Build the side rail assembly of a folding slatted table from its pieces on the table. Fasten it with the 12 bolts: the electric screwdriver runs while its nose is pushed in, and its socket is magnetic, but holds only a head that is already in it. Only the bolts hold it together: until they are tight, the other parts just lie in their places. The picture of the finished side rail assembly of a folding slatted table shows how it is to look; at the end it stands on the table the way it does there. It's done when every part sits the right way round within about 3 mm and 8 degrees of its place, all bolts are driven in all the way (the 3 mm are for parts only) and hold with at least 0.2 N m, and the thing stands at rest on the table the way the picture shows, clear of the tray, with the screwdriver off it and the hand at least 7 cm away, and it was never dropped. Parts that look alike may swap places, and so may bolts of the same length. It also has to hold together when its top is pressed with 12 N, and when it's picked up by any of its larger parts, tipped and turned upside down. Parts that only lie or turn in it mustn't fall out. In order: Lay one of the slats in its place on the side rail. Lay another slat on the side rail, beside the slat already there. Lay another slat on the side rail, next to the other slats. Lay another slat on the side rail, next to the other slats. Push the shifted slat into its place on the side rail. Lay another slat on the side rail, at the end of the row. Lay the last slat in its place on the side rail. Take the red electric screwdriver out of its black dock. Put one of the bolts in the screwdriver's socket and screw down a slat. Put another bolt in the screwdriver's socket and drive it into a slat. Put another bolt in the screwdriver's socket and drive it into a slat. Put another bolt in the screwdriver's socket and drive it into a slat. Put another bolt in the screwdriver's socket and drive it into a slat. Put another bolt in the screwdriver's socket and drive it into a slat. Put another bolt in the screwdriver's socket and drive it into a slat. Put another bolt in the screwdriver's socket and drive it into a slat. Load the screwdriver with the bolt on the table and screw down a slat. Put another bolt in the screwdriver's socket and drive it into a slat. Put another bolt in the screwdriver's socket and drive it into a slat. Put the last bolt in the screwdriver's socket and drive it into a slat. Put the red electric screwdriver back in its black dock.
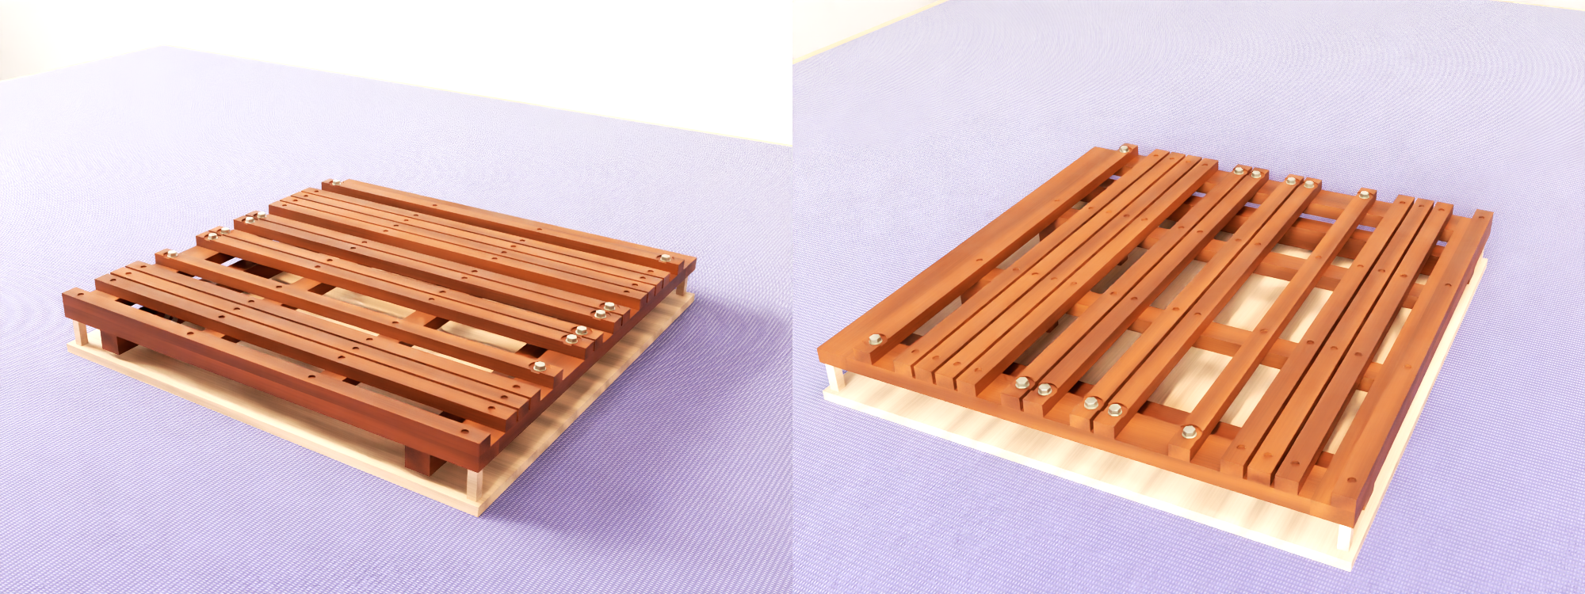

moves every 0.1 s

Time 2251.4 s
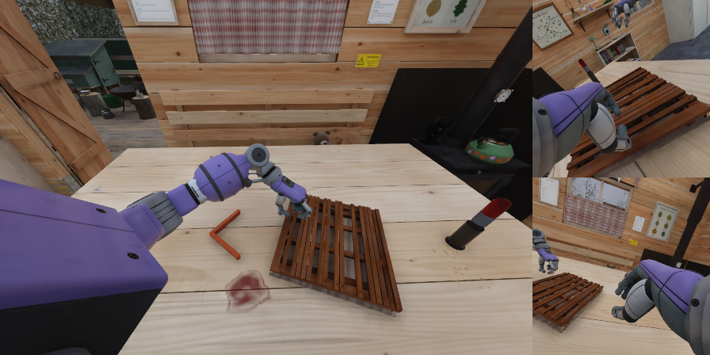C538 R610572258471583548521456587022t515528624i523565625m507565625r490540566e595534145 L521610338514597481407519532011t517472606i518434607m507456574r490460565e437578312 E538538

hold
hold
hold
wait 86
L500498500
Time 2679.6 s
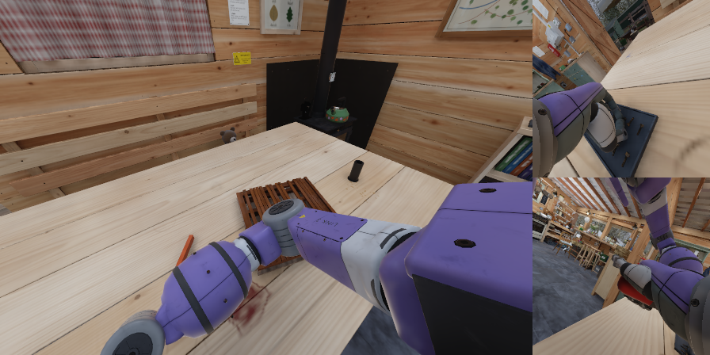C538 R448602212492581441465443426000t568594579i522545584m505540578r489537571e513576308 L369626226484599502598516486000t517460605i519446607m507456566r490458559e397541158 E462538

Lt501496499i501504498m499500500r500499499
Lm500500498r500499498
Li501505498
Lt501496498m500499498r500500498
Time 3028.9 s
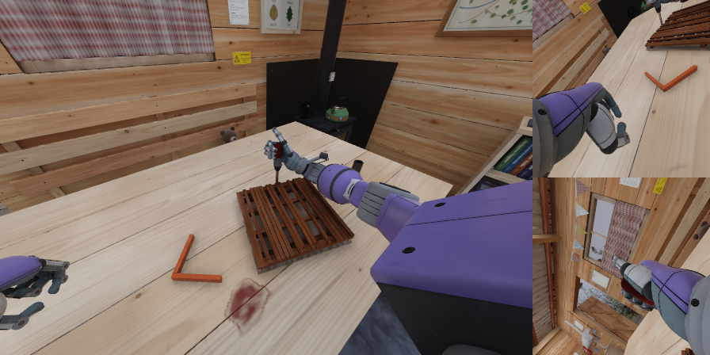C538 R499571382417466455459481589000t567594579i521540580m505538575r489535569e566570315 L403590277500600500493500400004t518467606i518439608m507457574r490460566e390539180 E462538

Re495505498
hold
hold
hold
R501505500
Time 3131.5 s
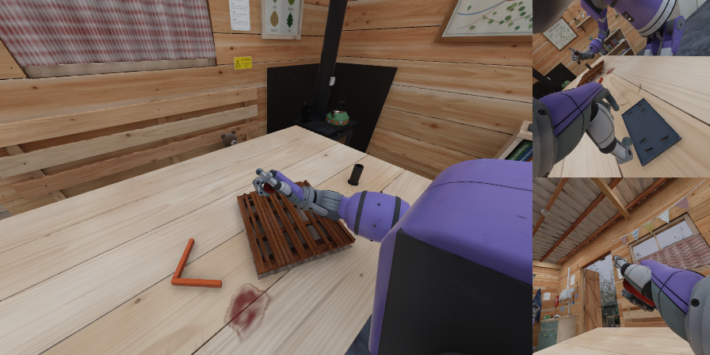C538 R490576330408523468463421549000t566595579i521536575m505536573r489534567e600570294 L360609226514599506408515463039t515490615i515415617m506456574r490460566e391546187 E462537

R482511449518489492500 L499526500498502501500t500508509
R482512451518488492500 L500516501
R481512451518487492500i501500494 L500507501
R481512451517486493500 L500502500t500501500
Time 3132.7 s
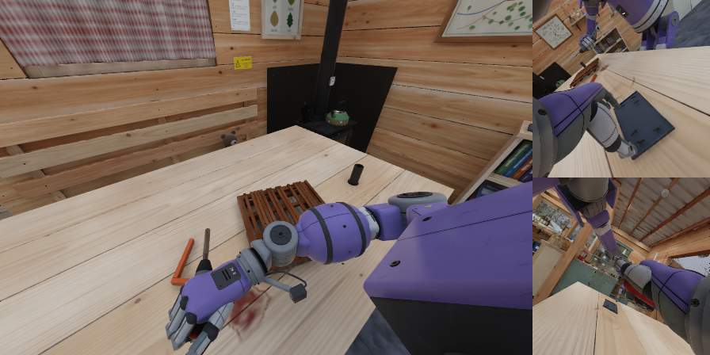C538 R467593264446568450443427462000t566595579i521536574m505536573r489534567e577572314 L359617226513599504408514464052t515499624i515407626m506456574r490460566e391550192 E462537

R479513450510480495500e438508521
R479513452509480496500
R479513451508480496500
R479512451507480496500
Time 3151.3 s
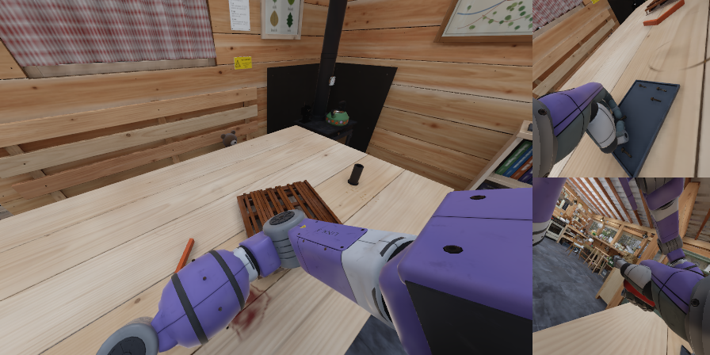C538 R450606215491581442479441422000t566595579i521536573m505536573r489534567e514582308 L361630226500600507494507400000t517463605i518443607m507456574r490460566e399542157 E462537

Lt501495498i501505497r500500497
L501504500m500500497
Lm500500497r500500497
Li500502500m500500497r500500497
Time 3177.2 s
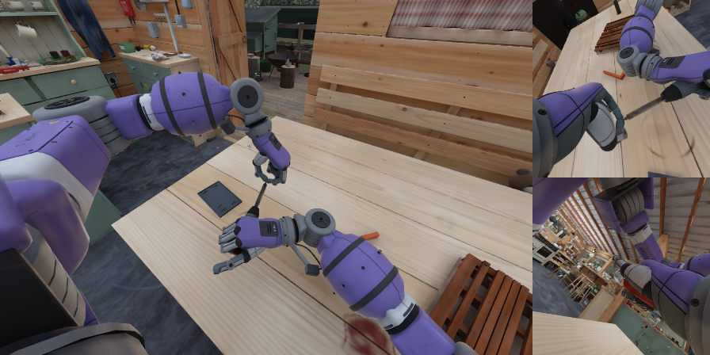C543 R473600297417555495446417484000t566595579i521535573m505536572r489534567e563590244 L499590340475597499408477530000t517459606i519447607m507455563r490456556e420541326 E536544

L499501497
L498501496
L499501497
Lt500498499i501504497m500500501r500501501
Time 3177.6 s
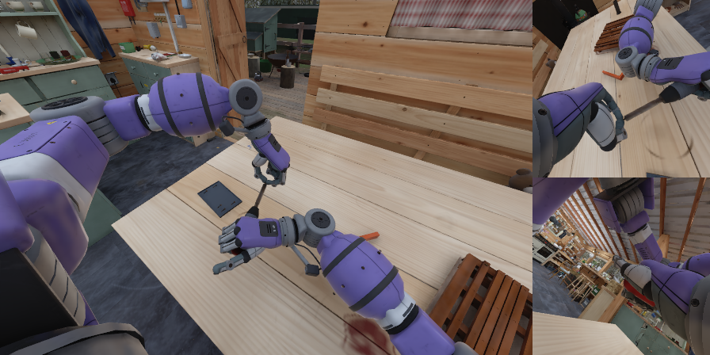C543 R473600297417555495446417484000t566595579i521536573m505536572r489534567e563590244 L498590339475597499407477530000t517459605i519447607m507455563r490456556e420541326 E536544

Lm500500502r500501502
Lt500498500m500500503r500501503
hold
Lm500500502r500501502
Lt501498499i501505497
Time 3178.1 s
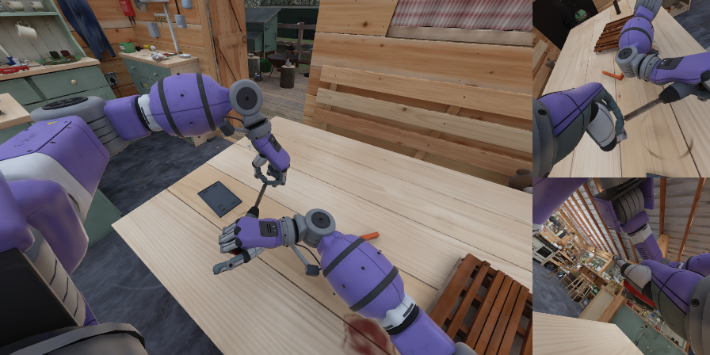C543 R473600297417555495446417484000t566595579i521536573m505536572r489534567e563591244 L498590339475597499408477530000t516459606i519446607m507455566r490458559e420541326 E536544

Lt501497499i501505496r500500499
Li501506496m500500499
Lt501496498m500500498r500499498
Lr500499498
Lm500500498
hold
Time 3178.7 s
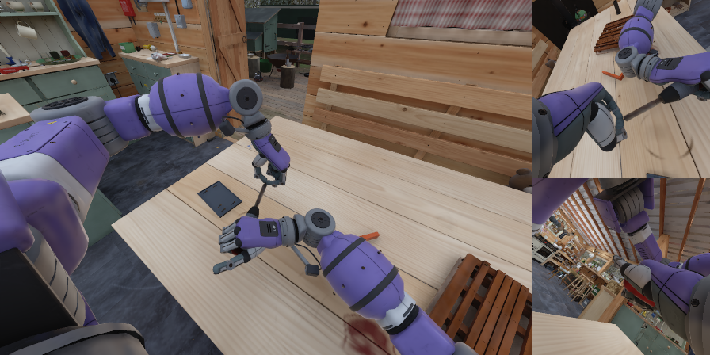C543 R473600297417555495446417484000t566595579i521536573m505536572r489534567e563591244 L498590339475597499408477530000t517459606i519447607m507455564r490457556e420541326 E536544

hold
Lt501497499i501505497
Lt500499500i500501499
Lt500501500i500499500
Lt500502500i500498500
Lt500503500i500498500
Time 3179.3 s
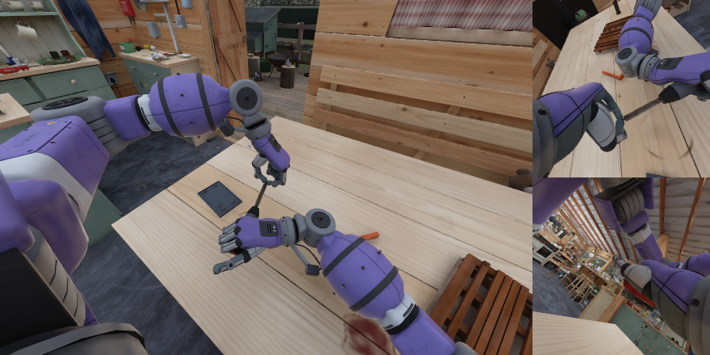C543 R473600297417555495446417484000t566595579i521536573m505536572r489534567e563590244 L498590339475597499408477530000t517460606i519446607m507455563r490457556e420541326 E536544

Lt500503500i500497500
Lm500501504r500501504
Lm500500506r500502506
Lt501503501i499497501m500500506r500503507
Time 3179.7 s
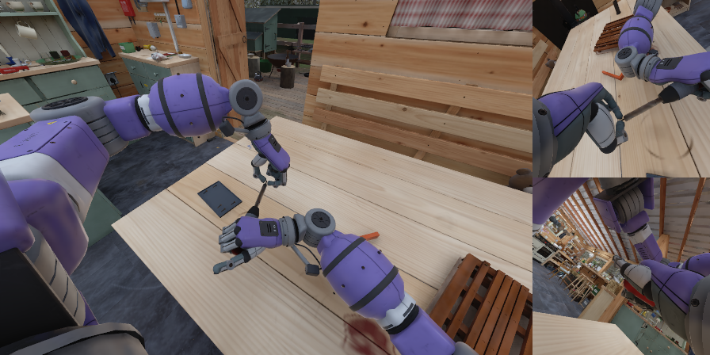C543 R473600297417555495446417484000t566595579i521536573m505536572r489534567e563590244 L498590339475597499408477530000t517463606i519443607m507456567r490458560e419541326 E536544

Lt501504501i499496501m499500506r500501505
Li499497500m499501505r500500504
Lr500500502
Lt500501500m500500502
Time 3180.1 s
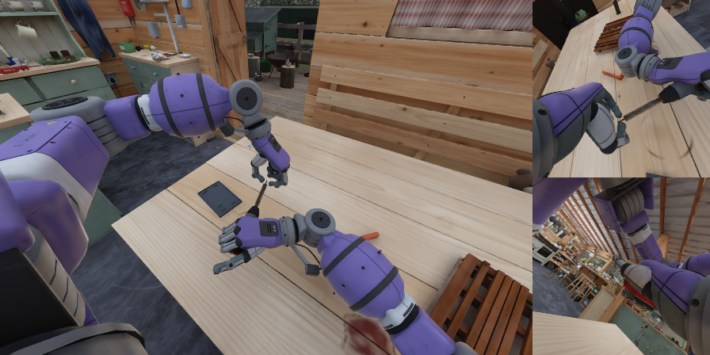C543 R473600297417555495446417484000t566595579i521536573m505536572r489534567e563590244 L498590339475597499408477530004t518467606i518439608m506457574r490460566e419541326 E536544

hold
hold
hold
hold
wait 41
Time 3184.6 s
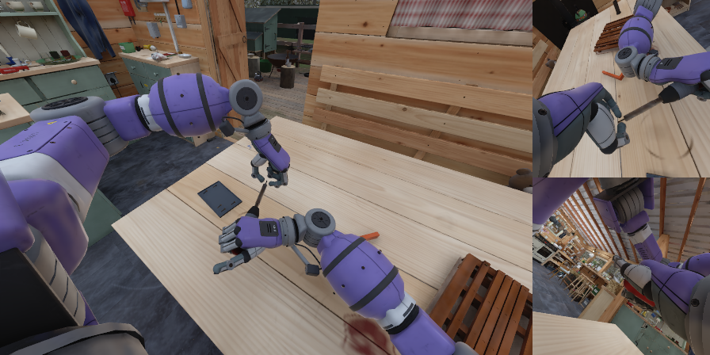C543 R473600297417555495446417484000t566595579i521535573m505536572r489534567e563590244 L498590339475597499408477530004t518467606i518439608m506457574r490460566e420541326 E536544

hold
hold
hold
hold
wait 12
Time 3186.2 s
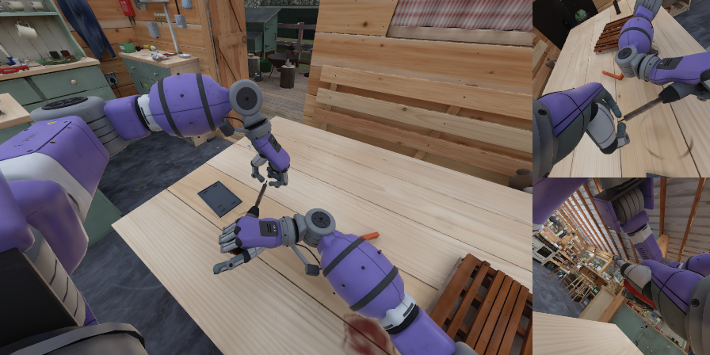C543 R473600297417555495446417484000t566595579i521535573m505536572r489534567e563590244 L498590339475597499408477530004t518467606i518439608m506457574r490460566e420541326 E536544

hold
hold
hold
hold
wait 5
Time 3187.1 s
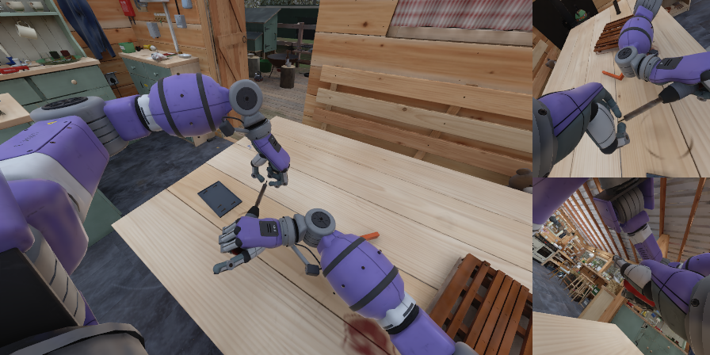C543 R473600297417555495446417484000t566595579i521535573m505536572r489534567e563590244 L498590339475597499408477530004t518467606i518439608m506457574r490460566e420541326 E536544

R499500495 L501499504
R498500488 L504499511
R502499481499502500500 L510500509500498497500
R509495477498505502500 L516503499501496493500e500500501
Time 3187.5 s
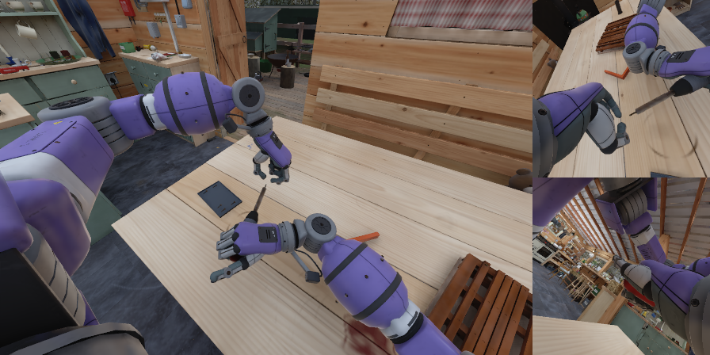C543 R473600293417555495446417485000t566595579i521535573m505536572r489534567e565592241 L500590342477597499407478529004t518467606i518439608m506457574r490460566e421542327 E536544

R520489477495510505500 L520507485502493489500
R532483482492514507500 L520509473503491487500
R539480486489516509500 L518509471502492487500
R539482487488515511500 L513507477501494489500
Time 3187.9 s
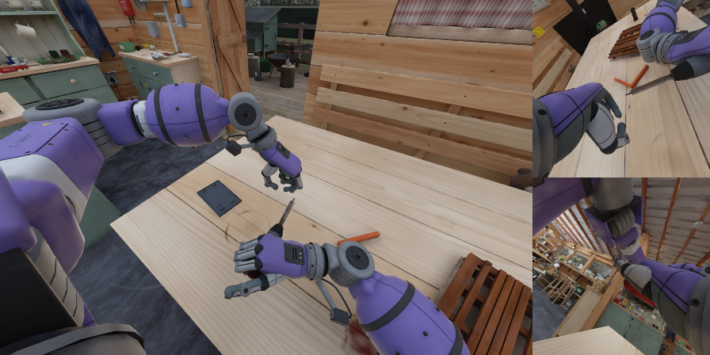C544 R487590280412547505453412504000t566595579i521535573m505536572r489534567e579592218 L511590329493600500402493518004t518467606i518439608m506457574r490460566e419539319 E536544

R539483488488514512500 L507503487500497493500
R539483489488514512500 L503501495500499497500
R540483488488513513500
R538482487488512513500
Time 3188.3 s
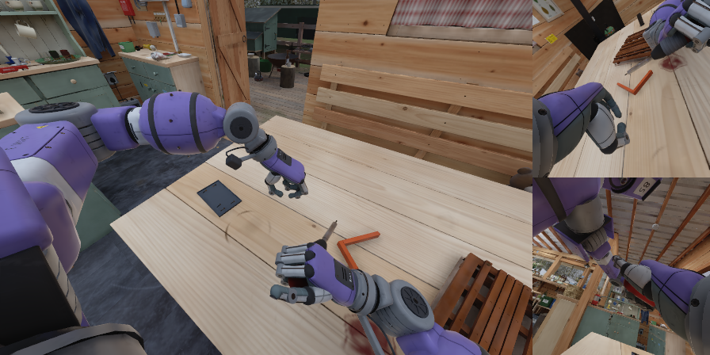C544 R503582276407533517473408528000t566595579i521535573m505536572r489534567e586591197 L513591325500600501401499515004t518467606i518439608m506457574r490460566e417540318 E536544

R539482487487511514500
R539482486487510515500
R539482486487509516500
R539482487487508516500
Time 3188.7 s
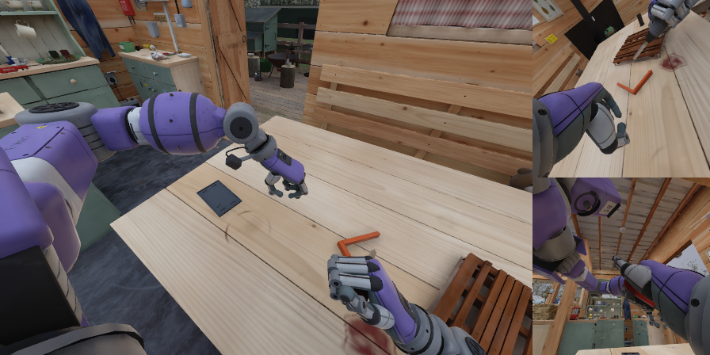C544 R520573270405517526498413548000t566595579i521535573m505536572r489534567e588586178 L513591325500600500401500515004t518467606i518439608m506457574r490460566e417540318 E536544

R538482488487507517500e498484464
R538482489486506518500
R538482488487505518500
R539483488487504518500
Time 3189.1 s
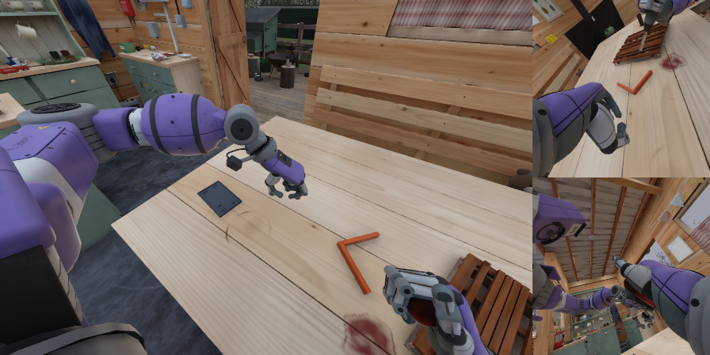C543 R534569270406499534524427564000t566595579i521535573m505536572r489534567e586582168 L511594330500600500401499516004t518467606i518439608m506457574r490460566e415543323 E536544

R540482488487503518500
R539482488487502519500
R539482488488501519500
R539482489488499519500
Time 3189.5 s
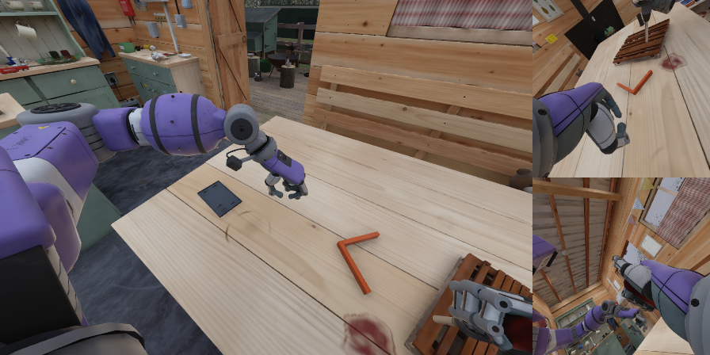C543 R549561265409483539541446574000t566595579i521535573m505536572r489534567e589569158 L511594330500600500401499516004t518467606i518439608m506457574r490460566e415543323 E536544

R538489490489498519500
R532500491491498517500
R522512493494499511500
R512520496497500505500
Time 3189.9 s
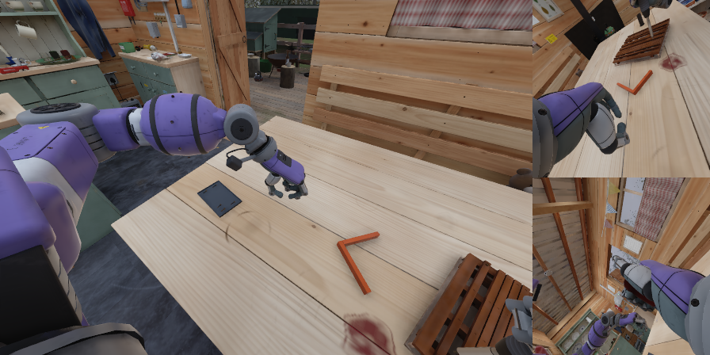C543 R564559261415466541550471581000t566595579i521535573m505536572r489534567e592558155 L511594330500600500401499516004t518467606i518439608m506457574r490460566e415543323 E536544

R503522499m500502492
R500519501500500500500
R499513501
Ri501500494
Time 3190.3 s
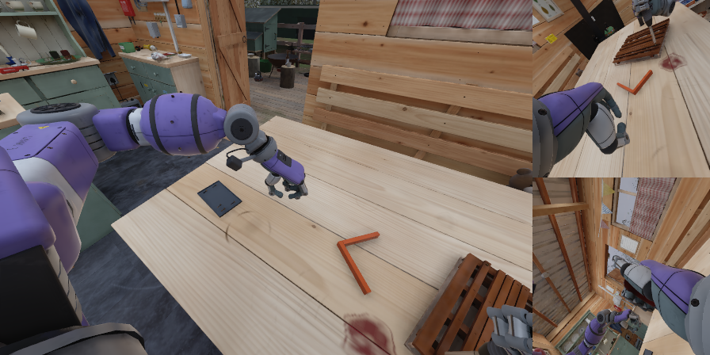C543 R565567261416465541551472582000t566595579i521535573m504536572r489534567e589564155 L511594330499600500401499516004t518467606i518439608m506457574r490460566e415543323 E536544

R500501500
hold
Ri500500494
hold
hold
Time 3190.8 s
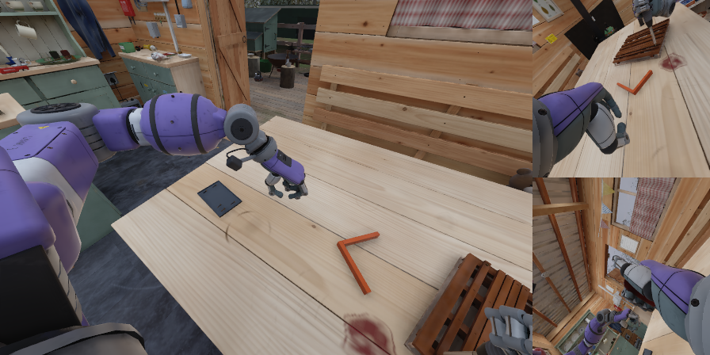C543 R565567261416465541551472581000t566595579i521535572m504536572r489534567e589564155 L511594330499600500401499516004t518467606i518439608m506457574r490460566e415543323 E536544

hold
hold
E493501
R500499500499500500500 E474504
E444508
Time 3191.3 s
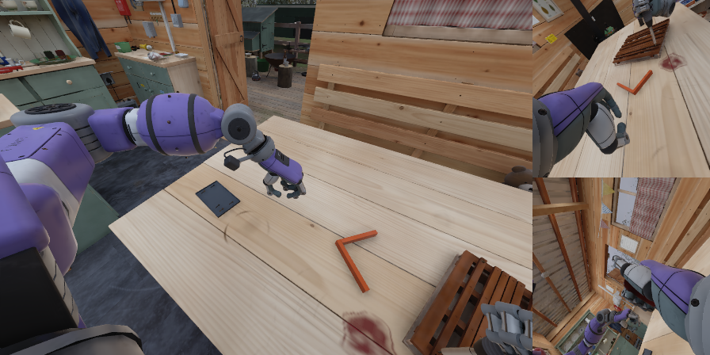C543 R565567262415465540550473582000t566595579i521535572m504536572r489534567e591564156 L510594330499600500401499514004t518467606i518439608m506457574r490460566e414543322 E534544

E410513
E381518
E359521
E348523
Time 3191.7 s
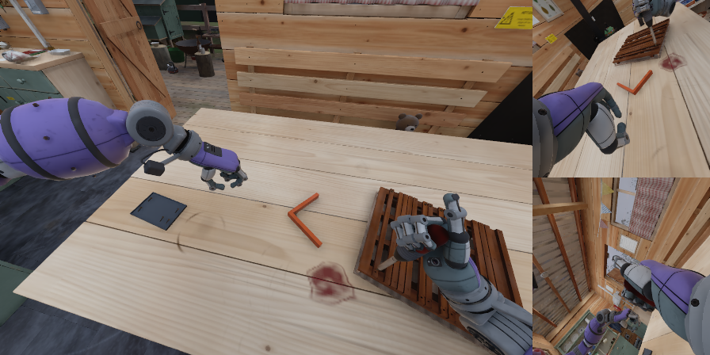C547 R550563281406465505515473595000t566595579i521535572m504536572r489534567e614559194 L473590323499600500403499475004t518467606i518439608m506457574r490460566e388538279 E509548

E348523
E358522
E379519
E410514
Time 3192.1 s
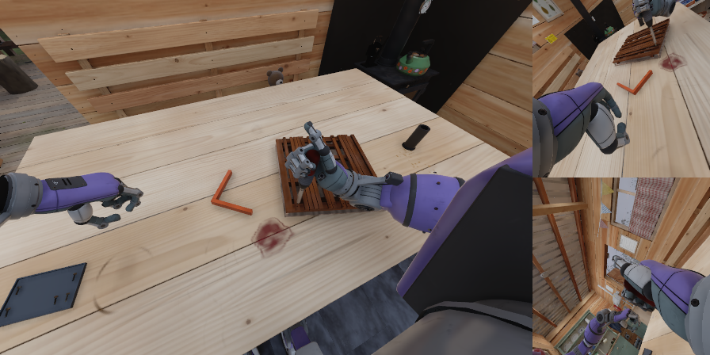C553 R511563302422465448456473586000t566595579i521535572m504536572r489534567e614560270 L424590291499600500436499423004t518467606i518439608m506457574r490460566e381539205 E473553

E445508
hold
hold
hold
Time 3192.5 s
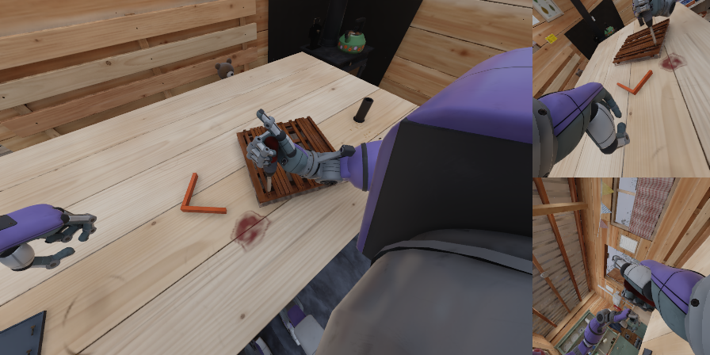C555 R494561303437465431436473572000t566595579i521535572m504536572r489534567e602558297 L413588271499600500457499410004t518467606i518439608m506457574r490460566e392537177 E462555

hold
hold
hold
hold
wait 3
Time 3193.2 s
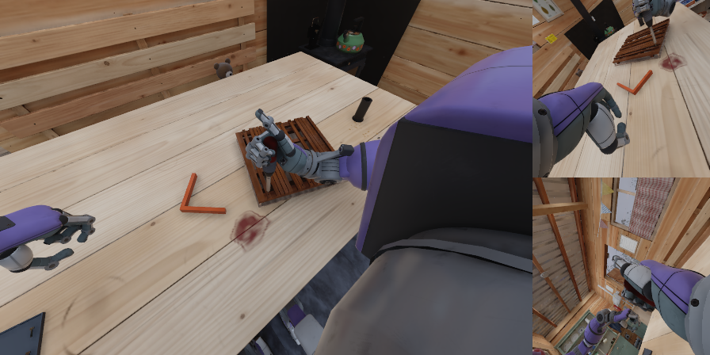C555 R494561303437465430436473572000t566595579i521535572m504536572r489534567e602558298 L412588271499600500458499409004t518467606i518439608m506457574r490460566e392537177 E462555

hold
hold
hold
hold
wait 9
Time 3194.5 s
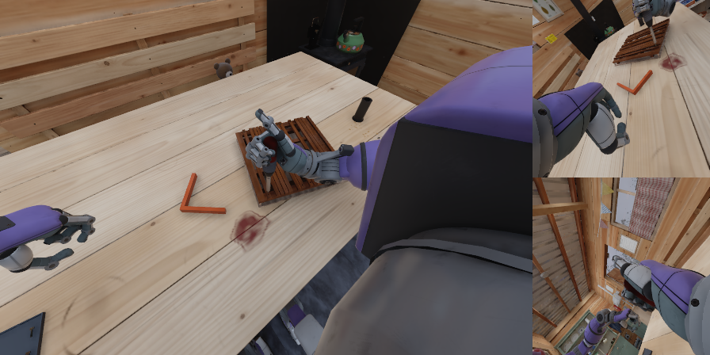C555 R494561303437465430436473572000t566595579i521535572m504536572r489534567e602558298 L412588271499600500458499409004t518467606i518439608m506457574r490460566e392537177 E462555

hold
hold
hold
hold
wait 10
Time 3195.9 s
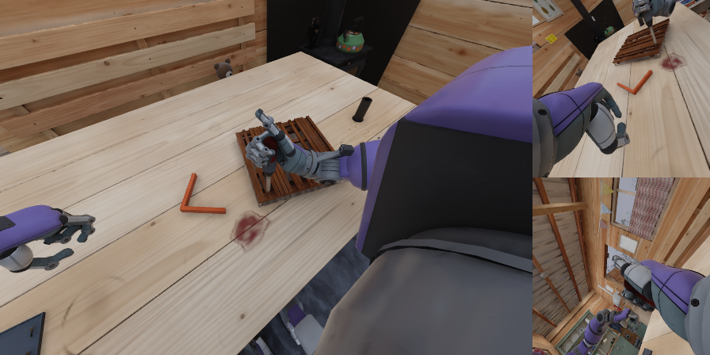C555 R494561303437465430436473572000t566595579i521535572m504536572r489534567e602558298 L412588271499600500458499409004t518467606i518439608m506457574r490460566e392537177 E462555

hold
hold
hold
hold
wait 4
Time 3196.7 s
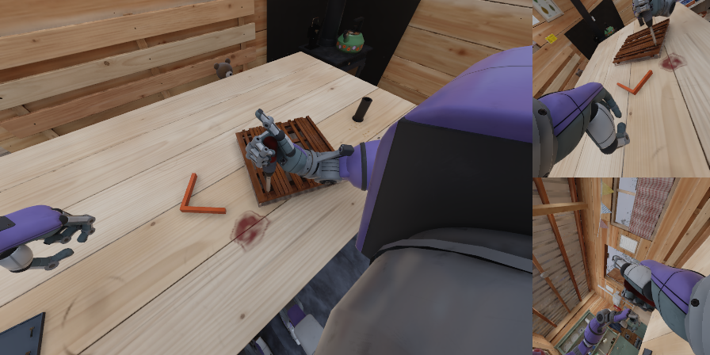C555 R494561303437465430436473572000t566595579i521535572m504536572r489534567e602558298 L412588271499600500458499409004t518467606i518439608m506457574r490460566e392537177 E462555

hold
hold
hold
hold
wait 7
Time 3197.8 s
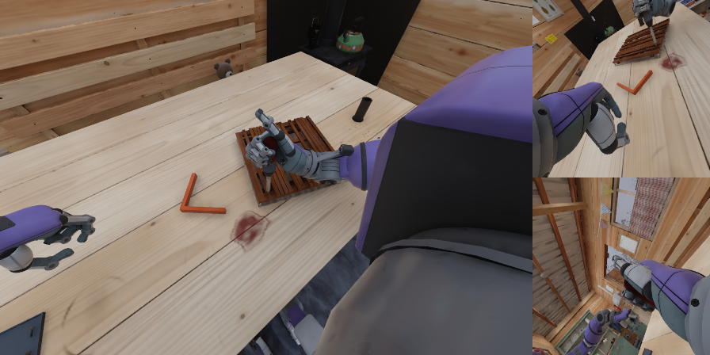C555 R494561303437465430436473572000t566595579i521535572m504536572r489534567e602558298 L412588271499600500458499409004t518467606i518439608m506457574r490460566e392537177 E462555

hold
hold
hold
hold
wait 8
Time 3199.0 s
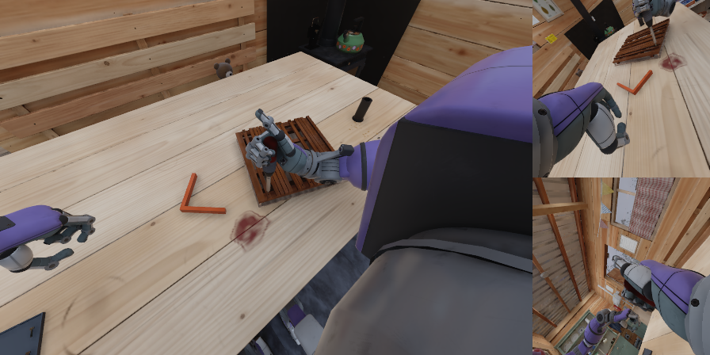C555 R494561303437465430436473572000t566595579i521535572m504536572r489534567e602558298 L412588271499600500458499409004t518467606i518439608m506457574r490460566e392537177 E462555

hold
hold
hold
hold
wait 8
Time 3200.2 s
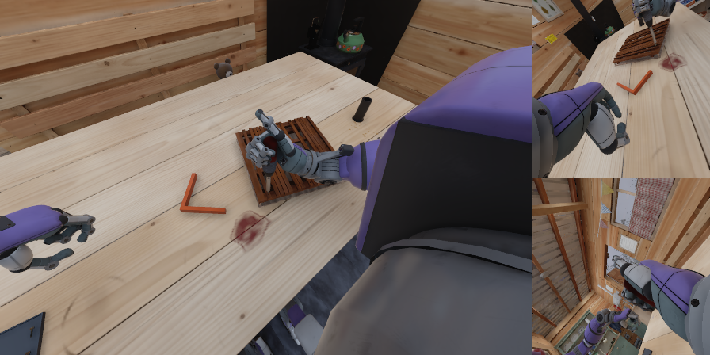C555 R494561303437465430436473572000t566595579i521535572m504536572r489534567e602558298 L412588271499600500458499409004t518467606i518439608m506457574r490460566e392537177 E462555

hold
hold
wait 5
R500502499
R500505498
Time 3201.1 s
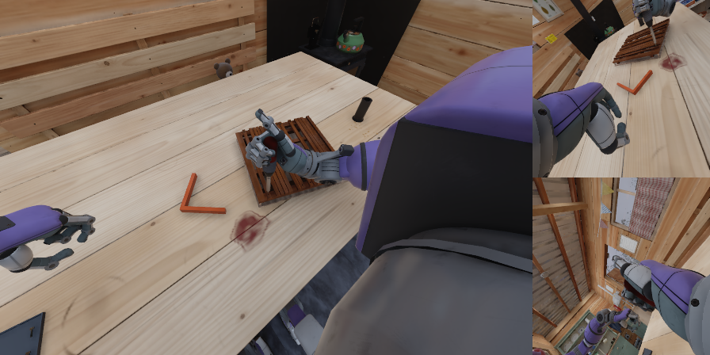C555 R494562303437465430436473572000t566595579i521535572m504536572r489534567e602558298 L412588271499600500458499409004t518467606i518439608m506457574r490460566e392537177 E462555

R501505498
hold
hold
hold
hold
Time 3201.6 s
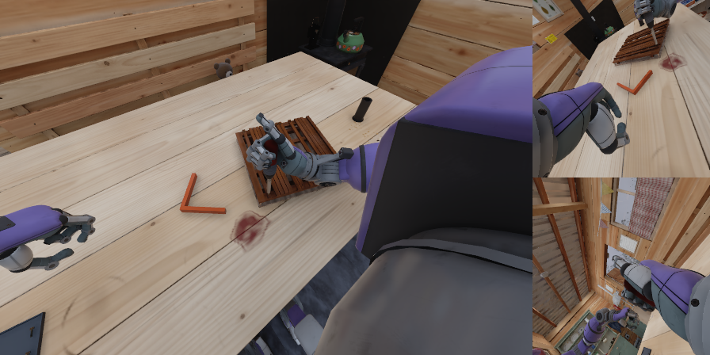C555 R494563303437465430436473572000t566595579i521535572m504536572r489534567e602559297 L412588271499600500458499409004t518467606i518439608m506457574r490460566e392537177 E462555

hold
hold
hold
hold
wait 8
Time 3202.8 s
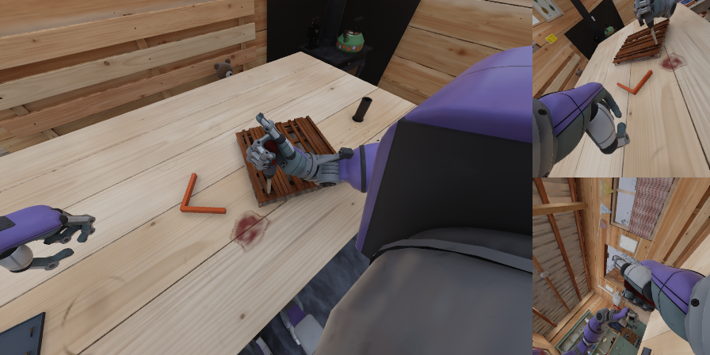C555 R494563303437465430436473572000t566595579i521535572m504536572r489534567e602559297 L412588271499600500458499409004t518467606i518439608m506457574r490460566e392537177 E462555

hold
hold
hold
hold
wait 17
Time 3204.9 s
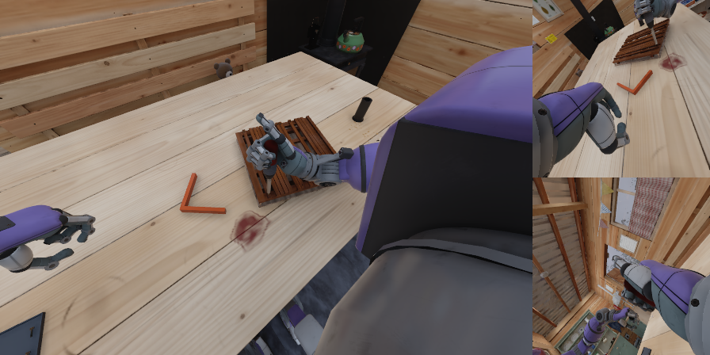C555 R494563303437465430436473572000t566595579i521535572m504536572r489534567e602559297 L412588271499600500458499409004t518467606i518439608m506457574r490460566e392537177 E462555

hold
hold
hold
hold
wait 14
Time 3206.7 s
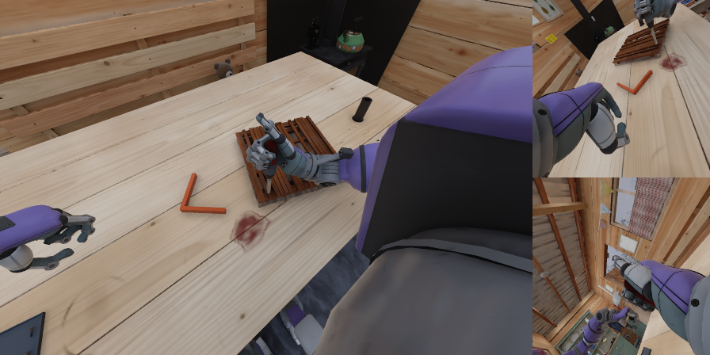C555 R494563303437465430436473572000t566595579i521535572m504536572r489534567e602559297 L412588271499600500458499409004t518467606i518439608m506457574r490460566e392537177 E462555

R500500500
R500501500
R499502499
R499502499
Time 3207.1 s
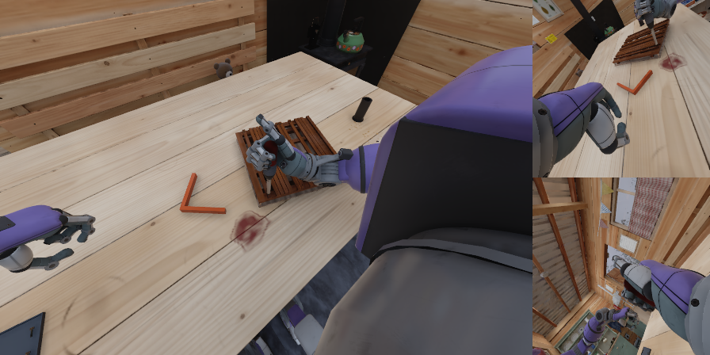C555 R494564302437465430436473572000t567595579i521535572m504536572r489534567e602559297 L412588271499600500458499409004t518467606i518439608m506457574r490460566e392537177 E462555

R500503499
R500504500
R500505500
hold
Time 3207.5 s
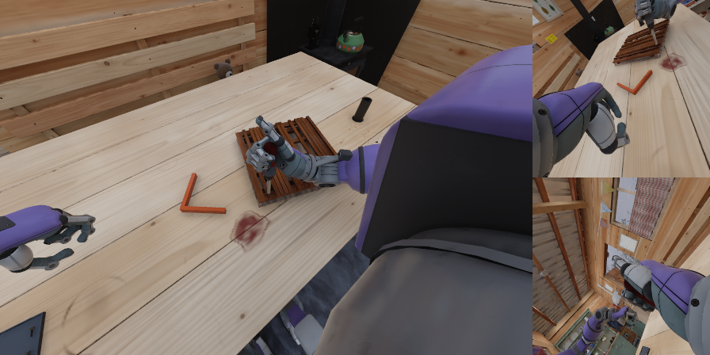C555 R494564302437466430435473571000t567594579i521535572m505536572r489534567e601560297 L412588271499600500458499409004t518467606i518439608m506457574r490460566e392537177 E462555

hold
hold
hold
hold
